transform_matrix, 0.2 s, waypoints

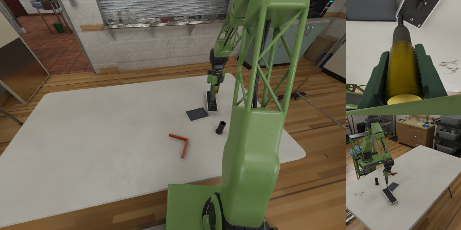R 730 -61 183, -20 -8 -98, 60 -80 -6, 34. Base. Head 2 48. Camera 19 197 746, 67 2 -74, 3 -100 0
matrix: 0.777 0.597 -0.201 0.730 0.594 -0.800 -0.083 -0.061 -0.210 -0.055 -0.976 0.183; gripper: 0.034
base: 0.000 0.000 0.000
head: 0.034 0.836

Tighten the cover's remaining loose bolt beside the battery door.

matrix: 0.767 0.594 -0.244 0.740 0.596 -0.800 -0.076 -0.061 -0.240 -0.087 -0.967 0.182; gripper: 0.025
